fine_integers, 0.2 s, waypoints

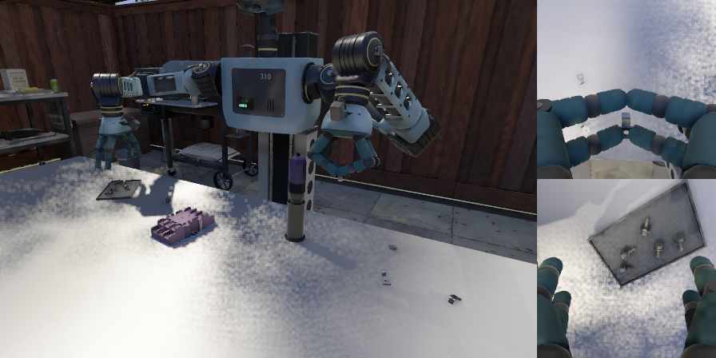R 401 -330 91, 0 0 -100, 99 17 0, 112, tips 19 -66 131, 19 66 131, -19 66 131, -19 -66 131. L 471 389 177, 26 1 -96, 3 -100 -1, 0, tips 19 7 108, 19 -7 108, -19 -10 109, -19 10 109. Base. Camera 1003 543 375, -82 -46 -34, -49 87 1
40119,-32980,9107,20217,24006,17,11170,1860,-6591,13113,1857,6579,13117,-1857,6583,13116,-1857,-6579,13118,47090,38869,17741,-31031,-382,-4159,0,1857,675,10850,1857,-675,10819,-1857,-991,10863,-1857,984,10879,0,0,0

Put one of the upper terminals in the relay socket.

40122,-32973,9107,20213,24009,34,11170,1860,-6583,13116,1857,6567,13122,-1857,6567,13122,-1857,-6567,13122,48987,31863,17667,-31218,148,-3589,0,1857,689,10804,1857,-510,10722,-1857,-851,10779,-1857,719,10751,4,10,1
